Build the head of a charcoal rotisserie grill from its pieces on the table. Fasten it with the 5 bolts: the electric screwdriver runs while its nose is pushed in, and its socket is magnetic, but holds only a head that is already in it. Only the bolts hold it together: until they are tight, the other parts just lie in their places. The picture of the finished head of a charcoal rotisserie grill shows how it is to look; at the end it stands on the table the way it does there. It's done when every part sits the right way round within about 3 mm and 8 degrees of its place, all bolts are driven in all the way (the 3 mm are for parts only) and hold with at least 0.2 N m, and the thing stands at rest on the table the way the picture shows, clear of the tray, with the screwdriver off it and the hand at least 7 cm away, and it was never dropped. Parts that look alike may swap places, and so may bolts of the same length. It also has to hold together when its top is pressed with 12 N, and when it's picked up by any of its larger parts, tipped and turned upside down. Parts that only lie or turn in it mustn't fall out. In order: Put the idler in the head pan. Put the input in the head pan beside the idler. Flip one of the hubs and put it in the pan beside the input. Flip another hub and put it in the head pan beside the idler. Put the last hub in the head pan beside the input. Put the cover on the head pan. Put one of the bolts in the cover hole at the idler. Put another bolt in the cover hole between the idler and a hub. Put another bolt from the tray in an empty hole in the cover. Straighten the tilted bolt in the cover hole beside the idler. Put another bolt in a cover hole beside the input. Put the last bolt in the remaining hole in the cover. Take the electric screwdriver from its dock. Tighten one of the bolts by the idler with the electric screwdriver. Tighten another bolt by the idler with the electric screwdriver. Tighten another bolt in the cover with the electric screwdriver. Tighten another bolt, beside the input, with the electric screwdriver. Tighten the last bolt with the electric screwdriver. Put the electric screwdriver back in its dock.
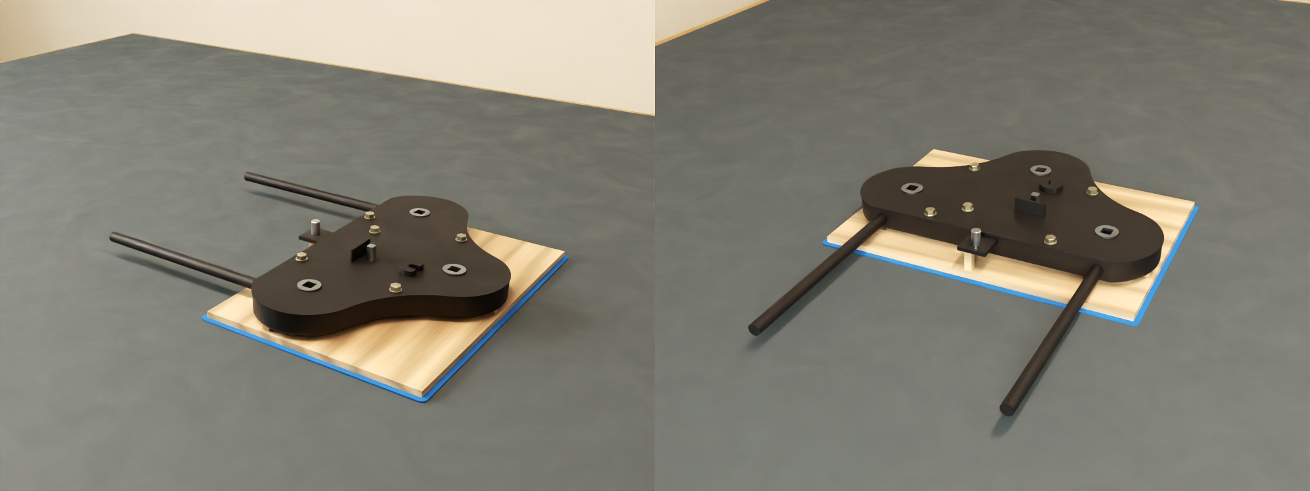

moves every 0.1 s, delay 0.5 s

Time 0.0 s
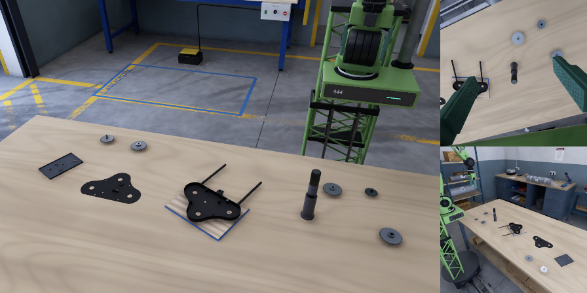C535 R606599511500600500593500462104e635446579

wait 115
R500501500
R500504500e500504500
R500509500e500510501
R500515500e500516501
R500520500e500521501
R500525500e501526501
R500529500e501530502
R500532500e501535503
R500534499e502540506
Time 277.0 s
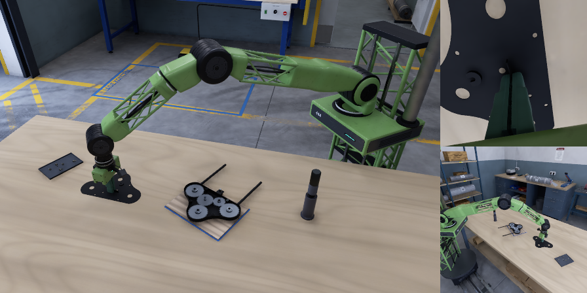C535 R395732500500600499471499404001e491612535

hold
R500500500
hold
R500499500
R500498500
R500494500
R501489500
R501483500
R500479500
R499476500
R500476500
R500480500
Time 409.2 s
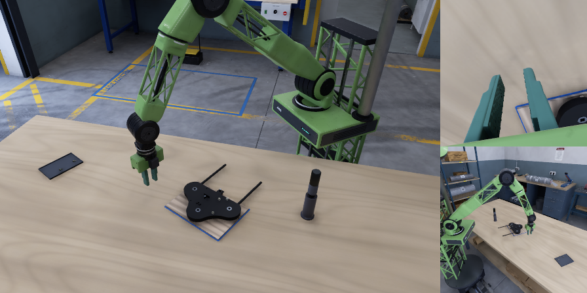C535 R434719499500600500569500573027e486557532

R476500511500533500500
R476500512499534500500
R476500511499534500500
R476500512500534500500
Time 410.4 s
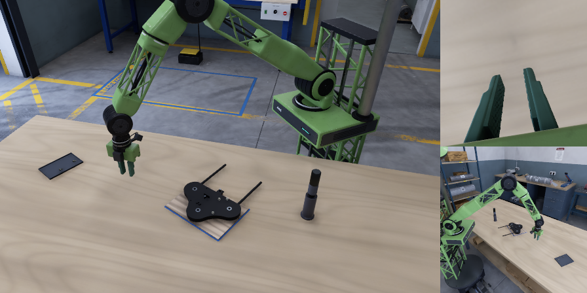C535 R407719511499600499589500454027e474565543

R475501511500534501500
R475501511500534501500
R475500512500535501500
R475499513500536501500
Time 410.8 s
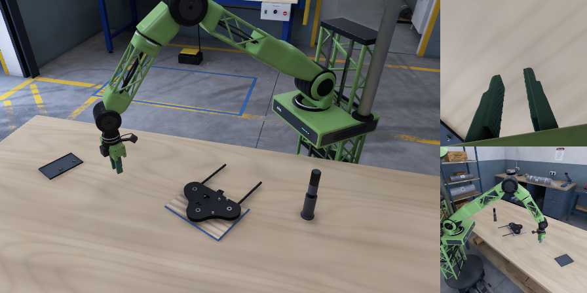C535 R398718516499600499559500419027e470568547

R475500512500535501500
R475499512500535501500
R475499513500535501500
R476500513500534501500
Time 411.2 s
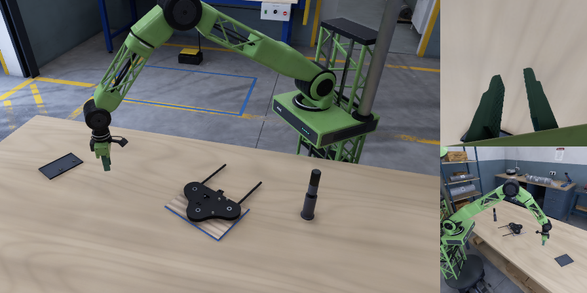C535 R387718522497600500510500401027e466572550

R476501511501534501500
R476500511501534501500
R476501512501534501500
R476500513501534501500
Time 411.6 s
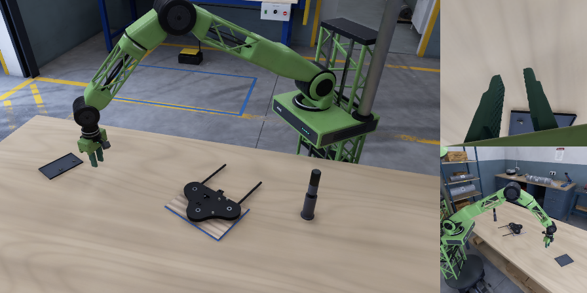C535 R375718528497600502451500413027e460579555

R476500511501534501500
R476500511501534501500
R476501511501534501500
R477502512501534500500
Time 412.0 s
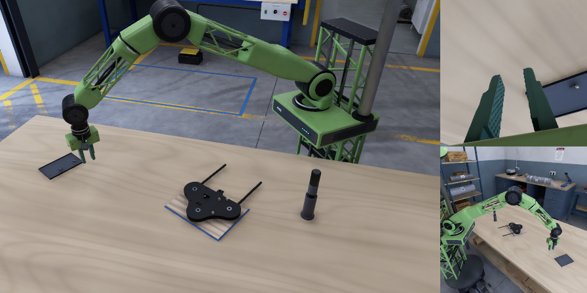C535 R366718533497600504418500443027e456585557

R479505510501533500500
R483509508501533501500
R487512506501530501500
R490513505500525500500
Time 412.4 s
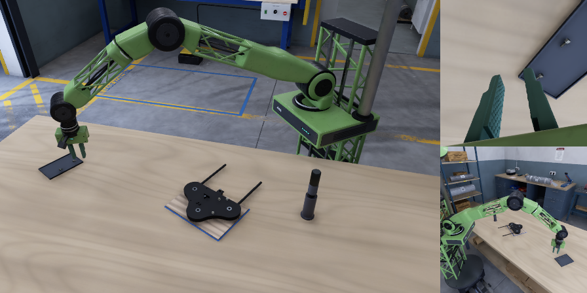C535 R355718538499600506400500493027e451593560

R494511504500519500500
R497508502500513500500
R500504500500507500500
hold
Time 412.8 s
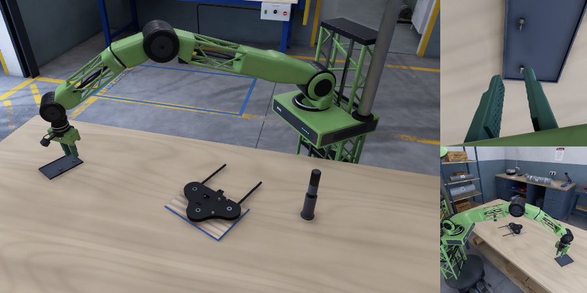C535 R347721542503600507409500542027e445605563

hold
hold
hold
hold
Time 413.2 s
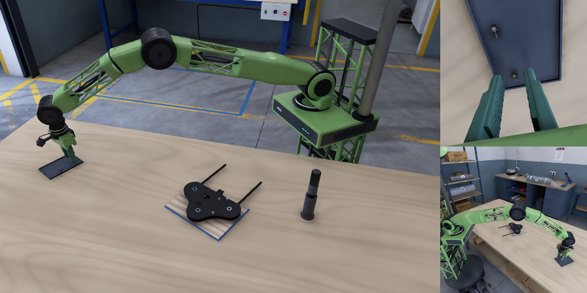C535 R345725543505600506423500564027e442612564

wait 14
R500501500500500500486
R500503500500501500500
R500506500500502500500
R500509500501503500500
R500511500
R500509500500501500500
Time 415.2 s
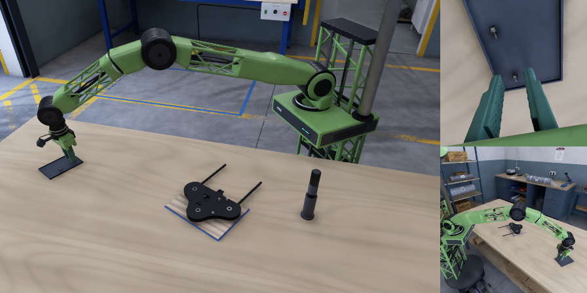C535 R345725543505600506424500565027e442612564

R500506500
R500504500500501500500
hold
R500502500
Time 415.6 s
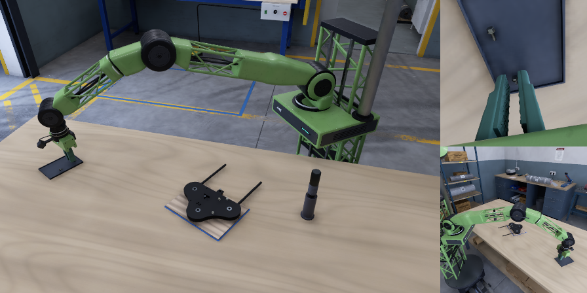C535 R345728543505600506426500567013e442614564

R500502500500500500487
hold
hold
hold
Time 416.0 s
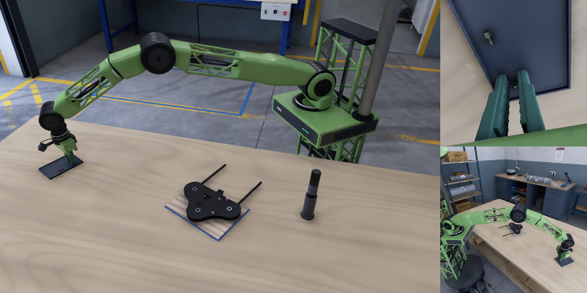C535 R345731543506600506427500568013e441616564

hold
hold
hold
hold
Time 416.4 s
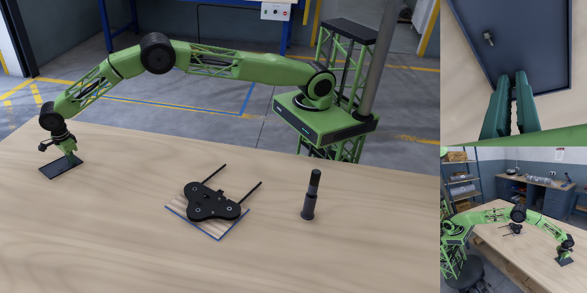C535 R345731543506600506427500568009e441616564

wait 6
R500498500
R500494500
R499486500
R499479500
R500476500
R500477501
R500483501
R500488500
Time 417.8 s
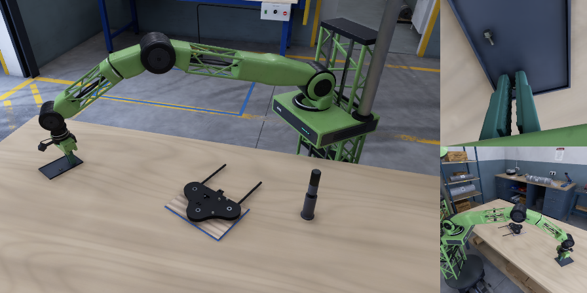C535 R345730543506600506427500568008e441615564

hold
R500499500
hold
hold
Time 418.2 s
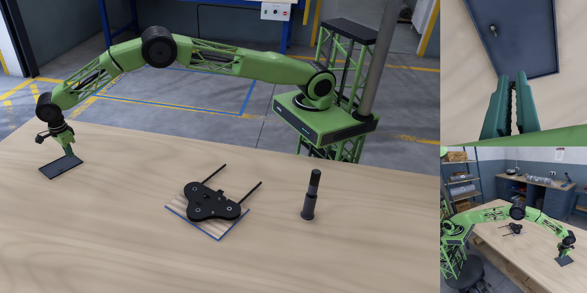C535 R345720543505600506427500568008e443610565

hold
hold
B496504500
B488510500
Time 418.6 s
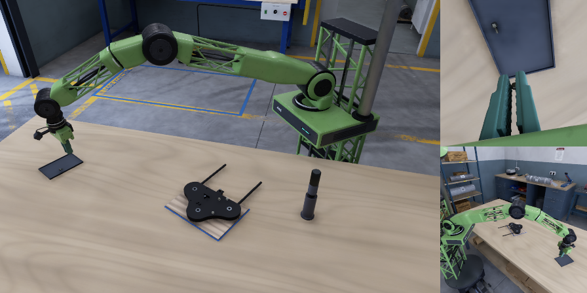C535 R345717543506600506427500568008e444608565

B481516500
B481516500
B489509500
hold
hold
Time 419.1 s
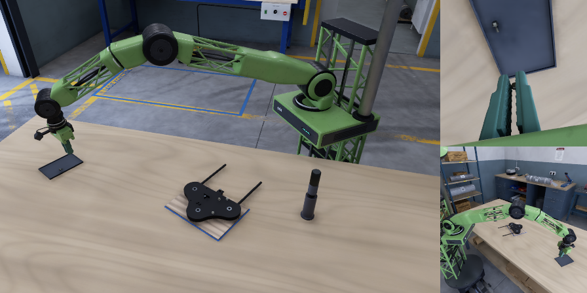C535 R346717543506600506427500568008e444608564

hold
hold
hold
hold
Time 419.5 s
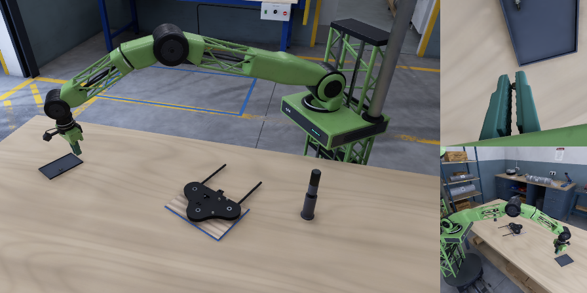C535 R355717541505600506427500568008e453608562

hold
hold
hold
hold
hold
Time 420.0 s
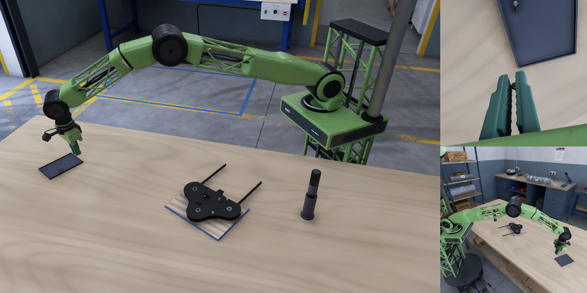C535 R354717541506600506427500568008e453608562

R501500499
R505500497500498500500
R512500494499495501500
R521500490498491501500
R529499485497488502500
R536499480496485502500
R541498478495483503500
R543499476493483503500
R544498476492483502500
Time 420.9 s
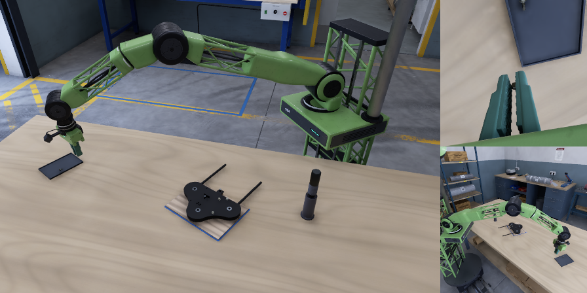C535 R358717539504600506423500564008e456601561

R544498475491482502500
R544498475491482502500
R543498475490483501500
R544498474489483500500
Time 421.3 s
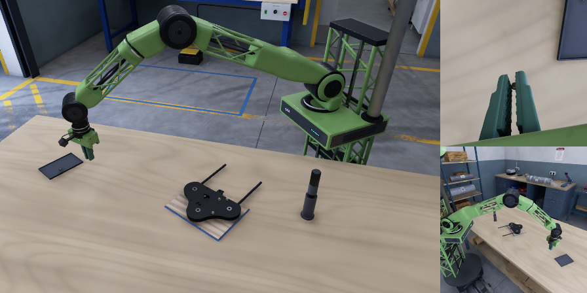C535 R372717531500600501412499547008e462588557

R545498475488482500500
R545498475487482499500
R545499475486483498500
R545498474486483497500
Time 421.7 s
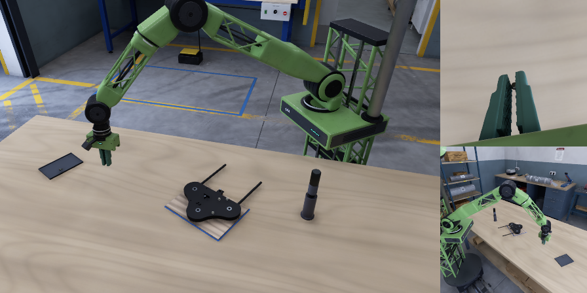C535 R391717520497599488402499522008e471574554

R547497473485482496500
R549498473485481495500
R549497474485482494500
R549496475485482492500
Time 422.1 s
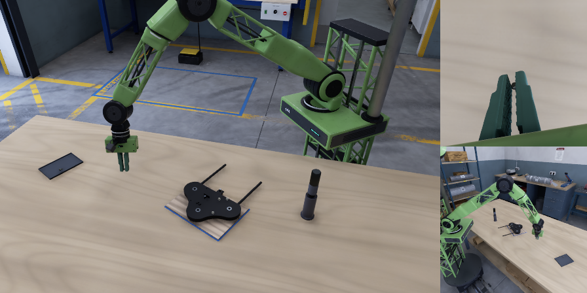C535 R411716509501596471400500495008e478565552

R548497475485482491500
R549497475485482490500
R550495476485482489500
R548495478486482488500
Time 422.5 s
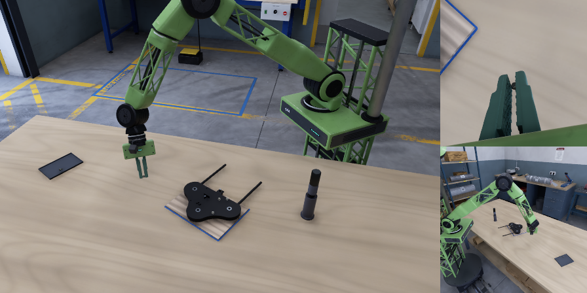C535 R431715498515588454405500469008e481563550

R543498481487483488500
R536502484489485488500
R526504489491487489500
R517506493493490492500
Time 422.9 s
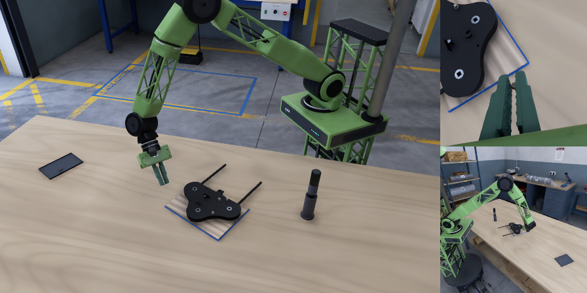C535 R453714487538574444417501444008e480566544

R508506497496494495500
R503504500498497497500
R500502500
hold
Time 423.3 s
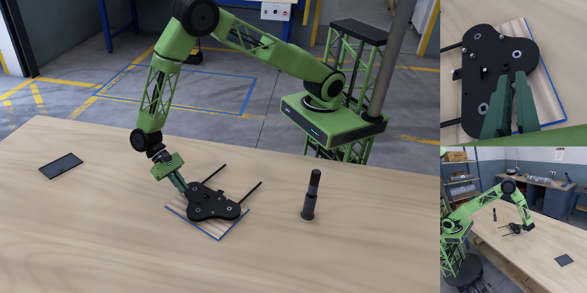C535 R472713479562555444433500426008e478574536

hold
hold
hold
hold
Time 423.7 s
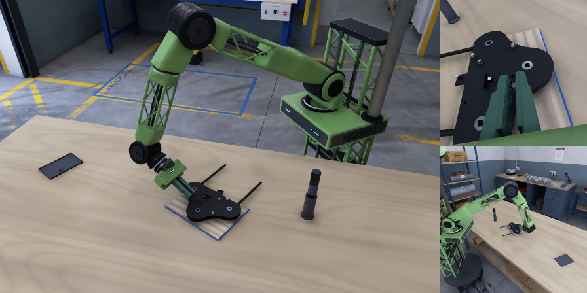C535 R477715477572545448442500419008e476582532

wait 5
R500501500
R500504501
R501506501
R501507501
R500506501
R500505501
R500503500
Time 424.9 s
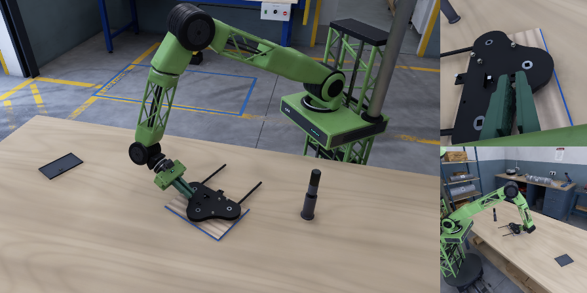C535 R477716477572545448442500419008e475583532

R500502500
R500502500
hold
hold
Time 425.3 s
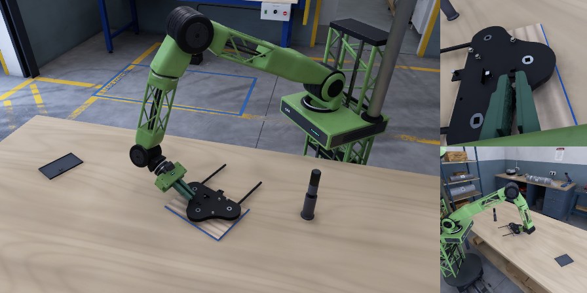C535 R477719477573545448442500419008e474585532

hold
hold
hold
hold
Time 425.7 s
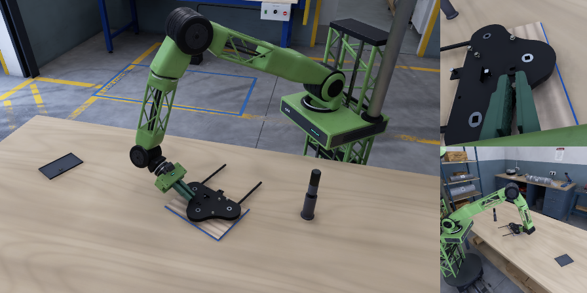C535 R477720477572545448442500419008e474586532

R501501500
R501502500
hold
R501501500500500499514
R501500500500500499505
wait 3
R500498500500500501500
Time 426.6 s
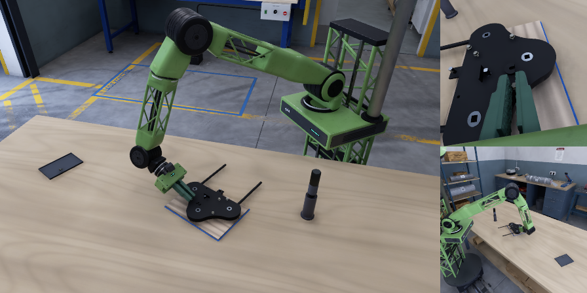C535 R477720477572545448442500419008e474586531

R500496500501500502514
R500494500504500506500
R498494500508500512500
R498494501513500518500
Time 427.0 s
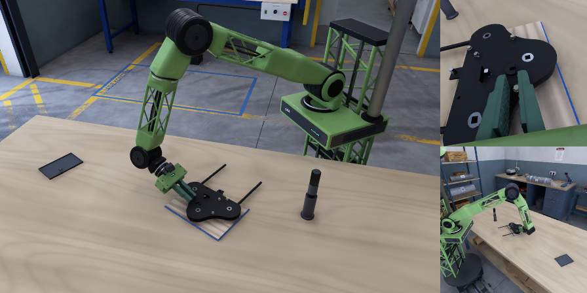C535 R477720477573545448442500419013e474586531

R497496502516500522500
R496496503517500525500
R495496504518500526500
R495494504518499526500
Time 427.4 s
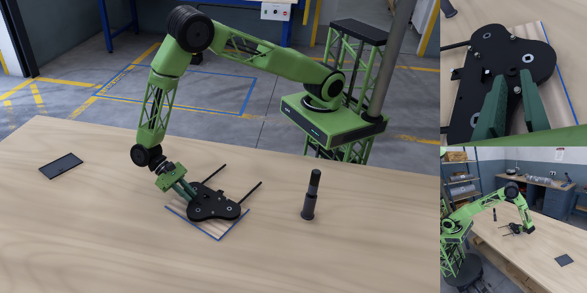C535 R477719477571549449441500419027e476582531

R495493504518499525500
R496491503515500521500
R496491501512500517500
R497491502511500515500
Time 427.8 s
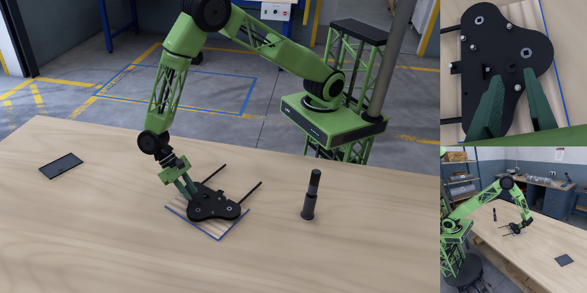C535 R476717478551578463441500419027e490565529

R498492501509500513500
R499493501506500510500
R499496501504500506500
hold
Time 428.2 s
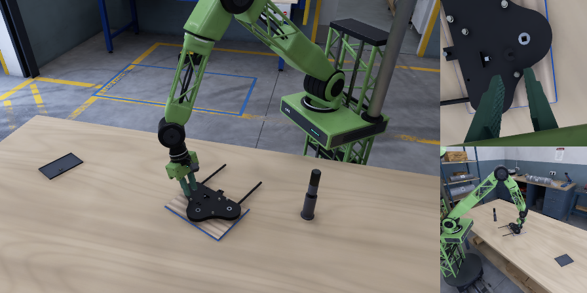C535 R474713480520597485442500419027e506551522

hold
hold
hold
hold
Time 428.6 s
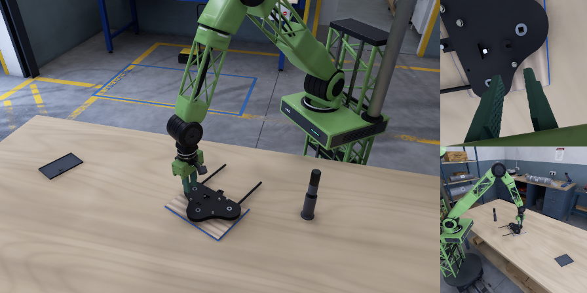C535 R473709481501600498442499419027e516545518

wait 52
B502498500
B509492500
B521483500
B532474500
B538468500
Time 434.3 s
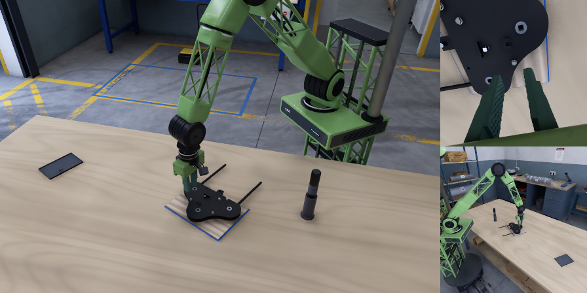C535 R473709481500600499442499419027e516545518

B538468500
B533473500
B523481500
B511491500
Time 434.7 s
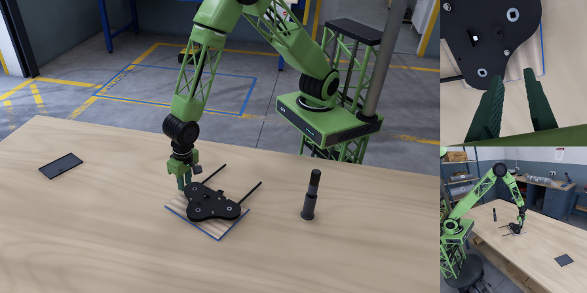C535 R465709483499600499442499419027e511545519

hold
hold
hold
hold
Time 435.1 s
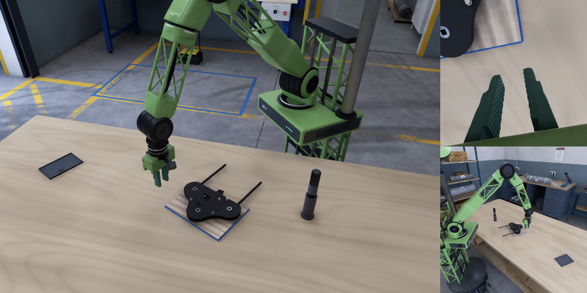C535 R444709489500600499442499419027e488545526

hold
hold
hold
hold
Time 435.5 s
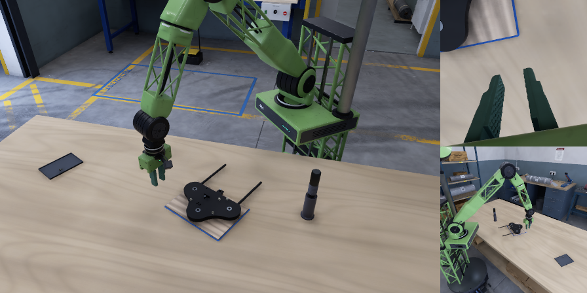C535 R444709489500600499442499419027e487545526

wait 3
R499500500
R495500502500502500500
R489501505500505500500
R480502508500509500500
R472503510500512500500
R463504513500515500500
R457504515501518501500
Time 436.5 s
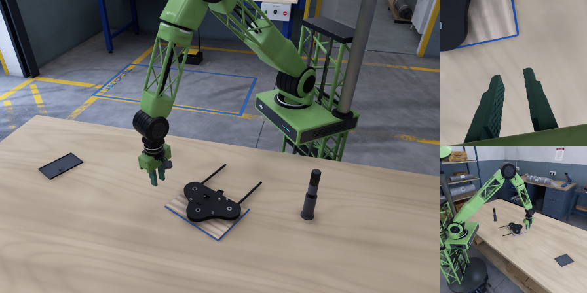C535 R443709489500600499441499419027e487545526

R455503517501519501500
R455503517500519501500
R455504517500519501500
R455504516501519501500
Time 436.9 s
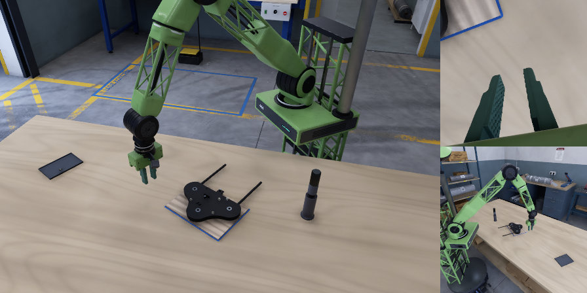C535 R433710493500600499430499429027e482548529

R455504517501518500500
R455504517501519500500
R455504516501519501500
R455504515501519501500
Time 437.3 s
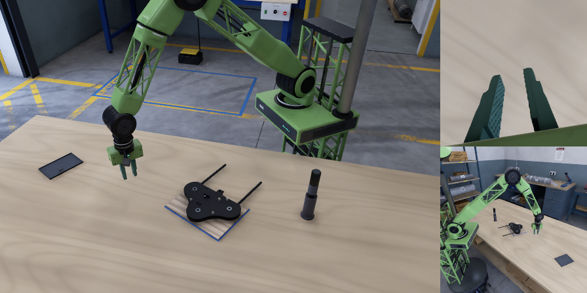C535 R413712500499600500412499452027e471553535

R455504517501519501500
R455504518501519501500
R455504517501519500500
R454505517502518500500
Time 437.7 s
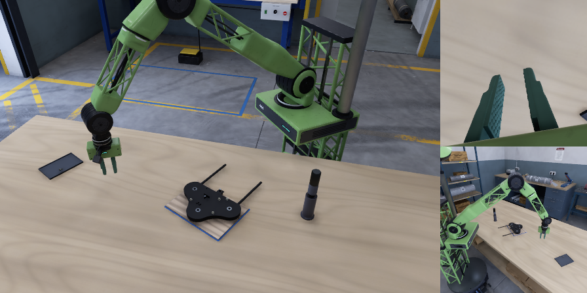C535 R394713508500600502402500480027e461561541

R454505517502518500500
R455504517501519501500
R456505518501519501500
R458506517501518500500
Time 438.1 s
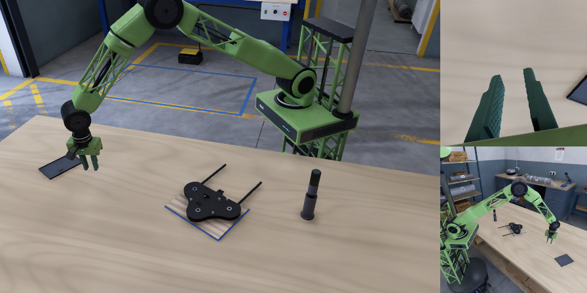C535 R374715515500600504400500509027e451571547

R462509514501518500500
R469512511501516500500
R478515508501513500500
R486515506501510500500
